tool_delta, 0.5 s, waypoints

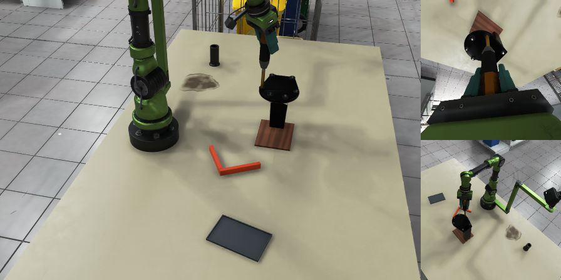R 170 556 1178, 31 93 18, -50 0 87, 35. Camera 898, 0 61 79, 100 1 0

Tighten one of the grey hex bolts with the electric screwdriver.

R502499504500500500467
